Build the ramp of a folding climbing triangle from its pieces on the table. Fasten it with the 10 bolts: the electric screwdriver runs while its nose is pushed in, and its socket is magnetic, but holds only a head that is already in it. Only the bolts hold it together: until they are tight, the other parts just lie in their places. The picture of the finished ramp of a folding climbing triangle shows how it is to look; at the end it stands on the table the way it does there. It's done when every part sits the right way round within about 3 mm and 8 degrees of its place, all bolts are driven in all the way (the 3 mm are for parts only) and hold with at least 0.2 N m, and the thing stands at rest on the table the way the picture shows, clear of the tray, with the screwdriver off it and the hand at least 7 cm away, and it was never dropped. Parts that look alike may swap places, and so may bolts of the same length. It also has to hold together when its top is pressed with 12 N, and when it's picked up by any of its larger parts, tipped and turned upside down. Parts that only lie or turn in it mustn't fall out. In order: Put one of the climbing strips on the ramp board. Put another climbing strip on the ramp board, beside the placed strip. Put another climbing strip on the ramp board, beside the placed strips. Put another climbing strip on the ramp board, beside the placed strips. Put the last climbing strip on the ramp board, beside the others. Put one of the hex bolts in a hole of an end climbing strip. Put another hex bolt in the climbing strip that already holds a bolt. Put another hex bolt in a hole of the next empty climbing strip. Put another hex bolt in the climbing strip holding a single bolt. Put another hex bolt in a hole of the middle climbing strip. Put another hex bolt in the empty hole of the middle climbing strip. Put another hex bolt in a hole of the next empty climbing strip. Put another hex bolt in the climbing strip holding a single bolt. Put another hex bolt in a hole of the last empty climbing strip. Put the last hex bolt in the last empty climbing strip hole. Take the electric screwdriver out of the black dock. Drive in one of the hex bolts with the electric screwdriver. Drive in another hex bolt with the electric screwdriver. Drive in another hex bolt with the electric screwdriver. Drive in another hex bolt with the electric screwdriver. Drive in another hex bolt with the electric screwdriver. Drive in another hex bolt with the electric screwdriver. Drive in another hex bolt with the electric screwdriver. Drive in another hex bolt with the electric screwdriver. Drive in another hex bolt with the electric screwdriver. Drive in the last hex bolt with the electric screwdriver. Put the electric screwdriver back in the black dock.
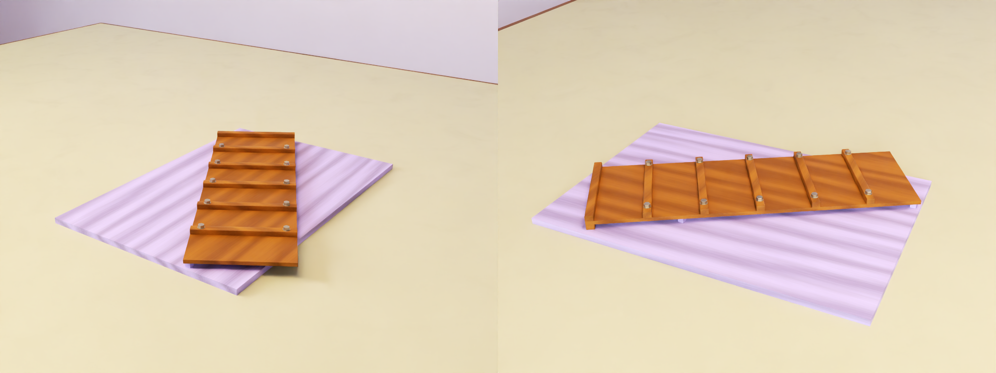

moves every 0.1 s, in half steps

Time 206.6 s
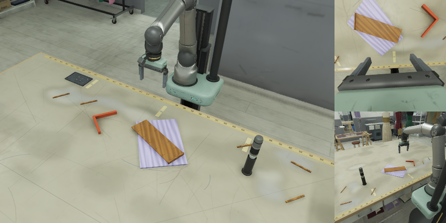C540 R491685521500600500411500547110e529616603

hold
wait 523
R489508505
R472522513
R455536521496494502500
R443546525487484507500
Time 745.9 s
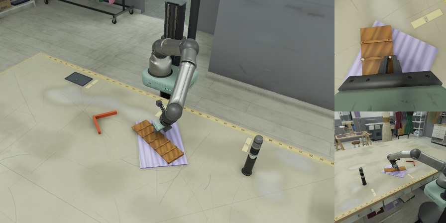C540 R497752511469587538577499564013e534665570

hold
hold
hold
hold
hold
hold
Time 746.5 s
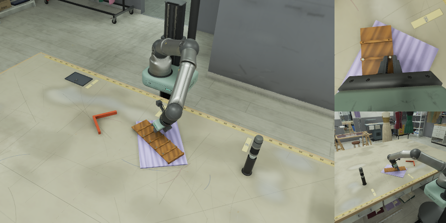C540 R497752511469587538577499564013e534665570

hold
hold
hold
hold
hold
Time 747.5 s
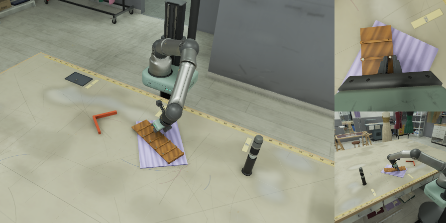C540 R497752511469587538577499564013e534665570

hold
hold
hold
hold
hold
hold
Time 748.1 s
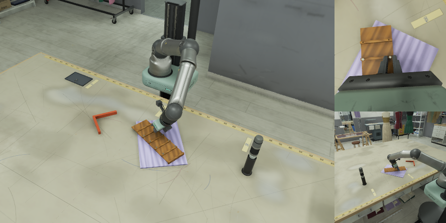C540 R497752511469587538577499564013e534665570

hold
hold
R493482505
R486458514500500500509
R466450532496500498500
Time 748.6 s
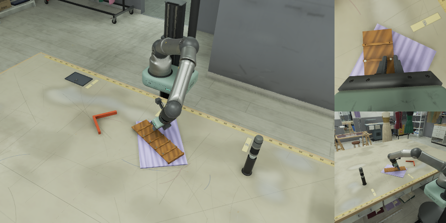C540 R496747512469587538577499564022e534661571

R442460547493502493500
R427474558487502488500
R422484561484502486500
R422490563480502485500
R424496565480502485500
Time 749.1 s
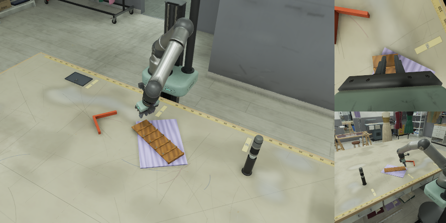C540 R477740528479594527578500563022e524641583

R426498566480504483500
R424498563480504483500
R424496563480502485500
R424496563480502485500
R422496561480502485500
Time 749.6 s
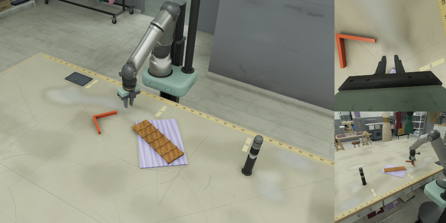C540 R456740545494600508580500561022e506627596

R420498559480502485500
R420498561480504485500
R422496565480504483500
R422494565480502483500
R422496563480502485500
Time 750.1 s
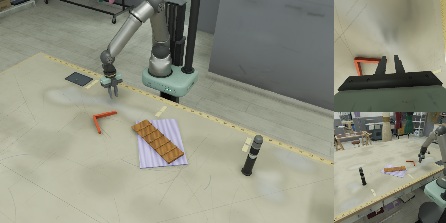C540 R434739563510599488581499558022e487622606

R422498565480502485500
R423498569480502485500
R423500567480502485500
R424500565480502485500e427524501
R423500567480504485500
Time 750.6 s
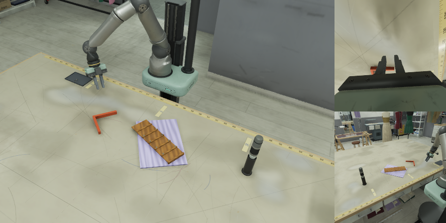C540 R413738581523592469582499557022e468626610

R425498568479504487500
R426496566479502487500
R424496563478502485500
R420500563478502485500
R422504563479502487500
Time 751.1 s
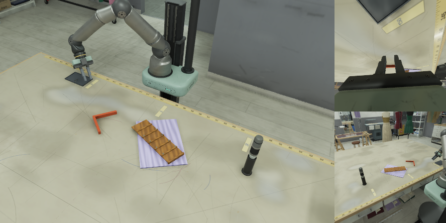C540 R391738599533580450584499555022e444637616

R422508563479504487500
R420508561477504487500
R422512559481502488500
R431518558487502490500
R448528544491502495500
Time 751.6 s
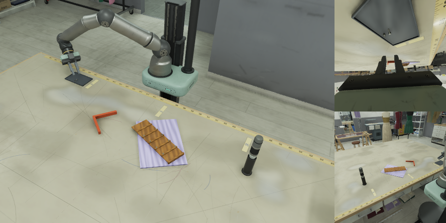C540 R370741616541566437585499553022e421656629

R469536524
R487528508
hold
R500502500
hold
hold
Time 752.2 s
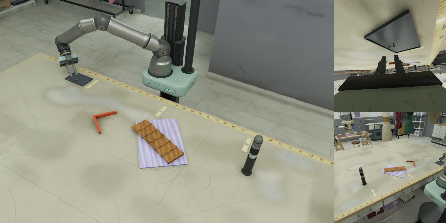C540 R366746619541564435585500553022e416663633

hold
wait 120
R503504504500502500488e501502494
R509514511500506500500
R510522513500510500500
R507524513500510500500
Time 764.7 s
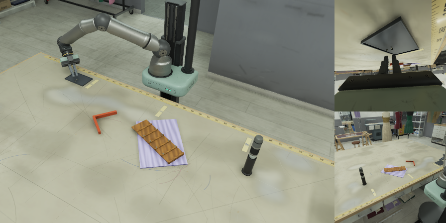C540 R367749621538564433587499549010e417662632

R503524508500506500500
R502520502
R500514500
R500510500
R500506502
